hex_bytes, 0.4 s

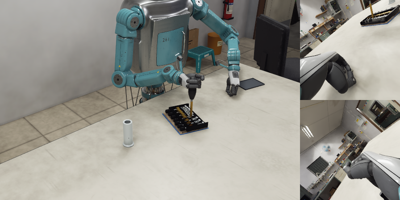R 249 613 1283, 95 -8 -31, -32 -3 -95, 0, tips 36 63 103, 20 34 72, 6 33 71. L 433 831 1566, -17 98 -7, -18 4 98, 0, tips 19 -39 102, 19 -54 105, 7 -43 71. Base. Camera 823, 0 48 88, 100 0 0

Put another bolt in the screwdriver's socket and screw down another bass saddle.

800800800800800800FFF8008008008008008007FC8007F3800800800800800800FFF8017DD7FF7FE80880C8027FF7C6800800800
